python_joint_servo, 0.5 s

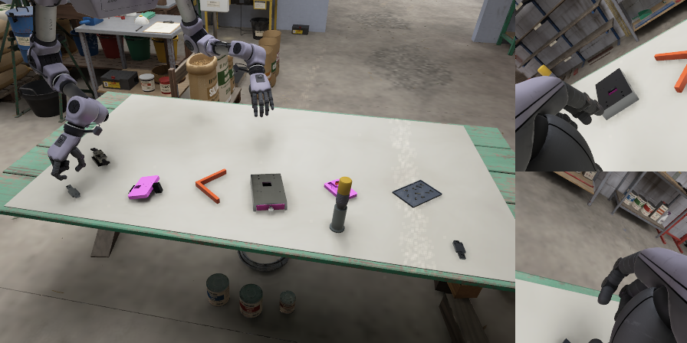R joints -36 4 109 -36 -75 98, 185 -394 97, 0 -1 -100, 8 -100 1, 22, tips 16 21 109, 23 72 110, 5 44 75, -11 40 66, -27 38 60. L joints -12 22 113 47 -60 -36, 421 271 173, 14 -11 -98, -76 63 -18, 96, tips 15 12 123, 26 -105 124, 5 -106 125, -16 -106 122, -40 -102 103. Torso joints 605. Base. Camera 1297 -758 827, -53 63 -58, 76 65 1
right.servo_j([-0.629, 0.064, 1.904, -0.630, -1.301, 1.711])
right.gripper.move(0.022)
right.move_thumb(0.016, 0.021, 0.109)
right.move_index(0.023, 0.072, 0.110)
right.move_middle(0.005, 0.044, 0.075)
right.move_ring(-0.011, 0.040, 0.066)
right.move_little(-0.027, 0.038, 0.060)
left.servo_j([-0.205, 0.378, 1.975, 0.829, -1.044, -0.633])
left.gripper.move(0.096)
left.move_thumb(0.015, 0.012, 0.123)
left.move_index(0.026, -0.105, 0.124)
left.move_middle(0.005, -0.106, 0.125)
left.move_ring(-0.016, -0.106, 0.122)
left.move_little(-0.040, -0.102, 0.103)
torso.move(0.605)
base.move(0.000, 0.000, 0.000)

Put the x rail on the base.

right.servo_j([-0.581, 0.038, 1.775, -0.608, -1.434, 2.014])
right.move_thumb(0.016, 0.021, 0.108)
left.servo_j([-0.201, 0.378, 1.974, 0.834, -1.050, -0.641])
